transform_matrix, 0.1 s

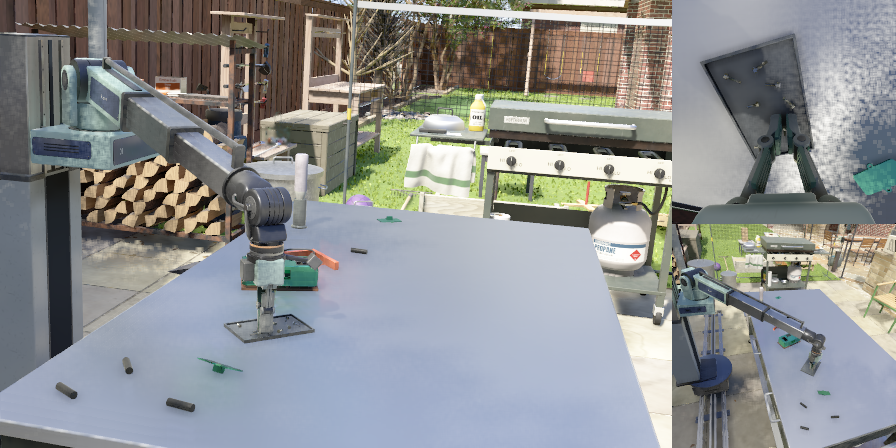R 732 -642 18, 2 -1 -100, 52 -85 2, 6. Base. Camera 1145 -2028 555, -20 95 -23, 98 21 5
matrix: 0.854 0.519 0.016 0.732 0.519 -0.854 -0.012 -0.642 0.007 0.018 -1.000 0.018; gripper: 0.006
base: 0.000 0.000 0.000

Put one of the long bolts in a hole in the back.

matrix: 0.854 0.519 0.022 0.732 0.519 -0.855 -0.006 -0.641 0.016 0.016 -1.000 0.033; gripper: 0.000
